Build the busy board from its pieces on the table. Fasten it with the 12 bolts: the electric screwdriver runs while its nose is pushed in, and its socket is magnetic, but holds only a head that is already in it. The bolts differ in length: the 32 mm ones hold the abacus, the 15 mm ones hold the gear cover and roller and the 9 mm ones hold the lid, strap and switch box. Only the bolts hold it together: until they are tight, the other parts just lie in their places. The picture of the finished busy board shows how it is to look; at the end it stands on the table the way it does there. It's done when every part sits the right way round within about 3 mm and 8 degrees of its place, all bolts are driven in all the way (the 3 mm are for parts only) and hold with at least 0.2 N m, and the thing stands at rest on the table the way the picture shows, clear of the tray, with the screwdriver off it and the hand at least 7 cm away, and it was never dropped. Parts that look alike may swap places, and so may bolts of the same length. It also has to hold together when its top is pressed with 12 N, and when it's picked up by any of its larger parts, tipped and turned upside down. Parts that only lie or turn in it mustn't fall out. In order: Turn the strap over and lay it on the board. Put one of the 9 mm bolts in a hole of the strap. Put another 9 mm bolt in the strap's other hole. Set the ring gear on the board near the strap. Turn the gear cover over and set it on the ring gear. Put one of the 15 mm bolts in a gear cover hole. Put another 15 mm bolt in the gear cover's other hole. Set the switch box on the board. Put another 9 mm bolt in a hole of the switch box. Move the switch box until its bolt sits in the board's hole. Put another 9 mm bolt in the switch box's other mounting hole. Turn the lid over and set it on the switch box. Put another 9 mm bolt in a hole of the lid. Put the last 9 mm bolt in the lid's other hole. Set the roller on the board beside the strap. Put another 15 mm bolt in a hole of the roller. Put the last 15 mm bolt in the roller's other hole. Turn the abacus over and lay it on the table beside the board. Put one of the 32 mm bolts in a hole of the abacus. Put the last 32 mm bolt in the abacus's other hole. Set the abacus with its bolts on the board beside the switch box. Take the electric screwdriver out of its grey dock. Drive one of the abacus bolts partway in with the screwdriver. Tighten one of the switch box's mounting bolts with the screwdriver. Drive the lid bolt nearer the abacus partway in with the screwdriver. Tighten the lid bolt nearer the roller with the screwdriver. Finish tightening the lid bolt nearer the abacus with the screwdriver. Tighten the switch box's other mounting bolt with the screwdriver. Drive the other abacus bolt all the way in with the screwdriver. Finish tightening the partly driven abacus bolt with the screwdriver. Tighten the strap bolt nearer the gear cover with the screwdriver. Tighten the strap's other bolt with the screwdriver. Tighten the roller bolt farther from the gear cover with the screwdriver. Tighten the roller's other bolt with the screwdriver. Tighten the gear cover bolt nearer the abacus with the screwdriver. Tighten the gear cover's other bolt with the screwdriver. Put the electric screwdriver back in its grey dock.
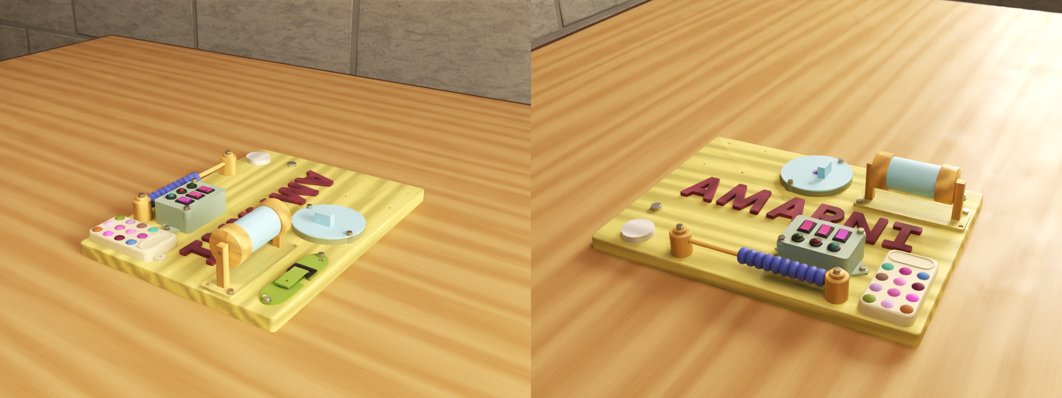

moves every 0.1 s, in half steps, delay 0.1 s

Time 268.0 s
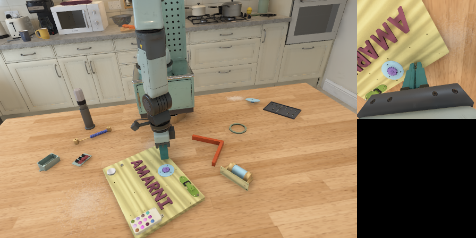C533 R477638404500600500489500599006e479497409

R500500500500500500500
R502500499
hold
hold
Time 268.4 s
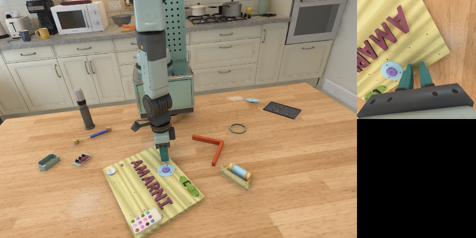C533 R477638404500600500489500599019e479498409

R500500500500500500505
hold
R498494501499500503500
R498484501501500506500
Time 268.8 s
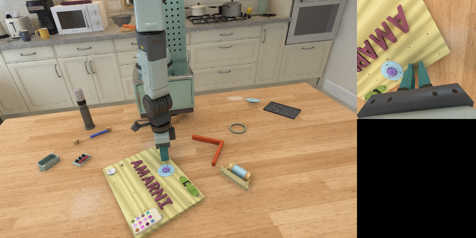C533 R477637404499600500489500599014e480497409

R500482500500500513500
R500488500499500523500
R500490500500500534500
R502488499498500539503
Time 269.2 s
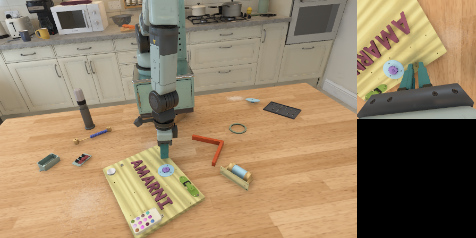C533 R477634404485599500489499599014e496496414

R502490499497500542500
R503494501498500544506
R501496502497500542500
R502496499495500543500
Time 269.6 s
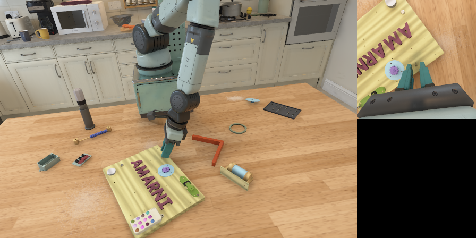C533 R477633404456590498490497599020e522503426

R502496499495500543500
R504496498495500543504e591572561
R504498500494498541500
R505498502493498542500
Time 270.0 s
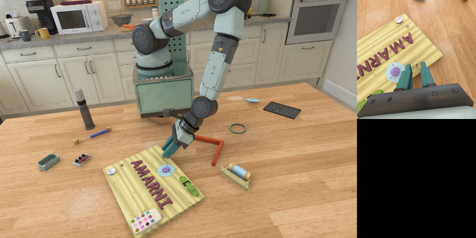C533 R478632404431573495490497599024e541517438

R503498501493498542500
R504496500493498542500
R504496500494498537500
R502496499494500532500
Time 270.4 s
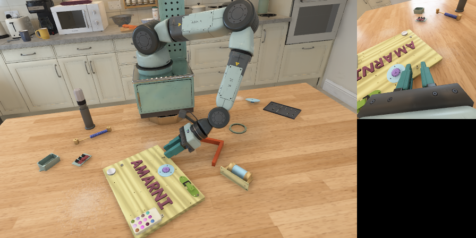C533 R479631404414550491489499599024e550533447

R501496497495500525500
R502498499498498517500
R502498499
R502500499499500503500
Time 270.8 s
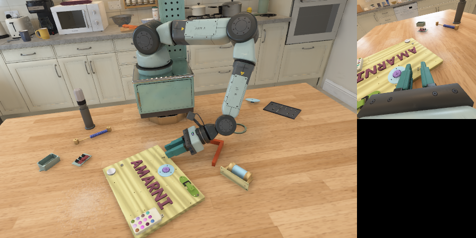C533 R479631404408538490489500599024e552540450

hold
hold
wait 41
R498500501500500500495
R495504503500498500500
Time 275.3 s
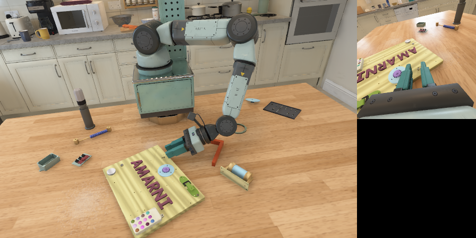C533 R479631404408538490489500599024e552540450

R490510503500498500491
R489512501500498500500
R489512501
R489510501
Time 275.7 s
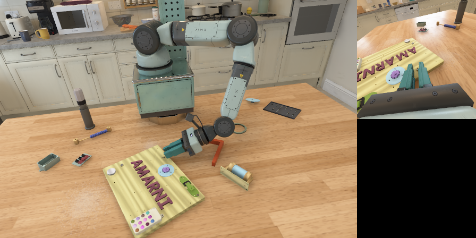C533 R477633404408538489488500599015e553543450

R488510499
R489508497
R492506497500500500503
hold
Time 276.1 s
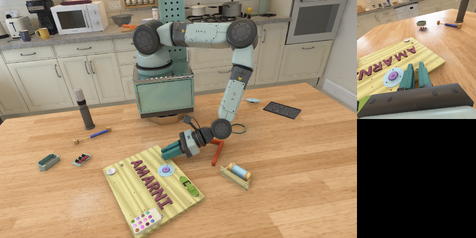C533 R475634404408538489488500599018e552544449

R499500498500500500497
R500500500500500500482
R500500500
hold
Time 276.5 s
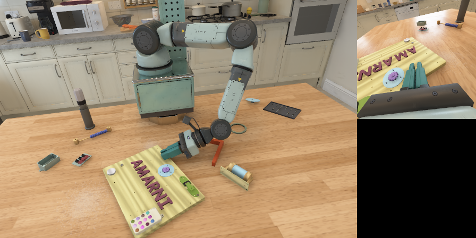C533 R475635404408538489488500599006e552544449

hold
hold
hold
hold
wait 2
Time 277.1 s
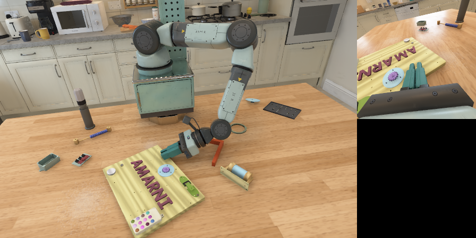C533 R475635404408537489488500599006e552545449

hold
hold
hold
hold
